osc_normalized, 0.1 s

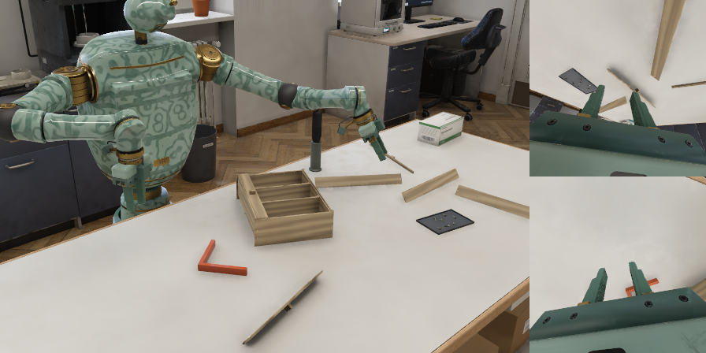R 473 -251 167, 0 1 -100, -50 87 1, 40. L 636 551 151, 41 29 -87, -58 81 0, 46. Base. Camera 1712 -814 834, -71 57 -41, 63 78 0

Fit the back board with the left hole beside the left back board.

[0.000, 0.000, 0.000, 0.000, 0.000, 0.000, 0.28, 0.000, 0.000, 0.000, 0.000, 0.000, 0.000, 0.17, -0.007, 0.018, -0.006]
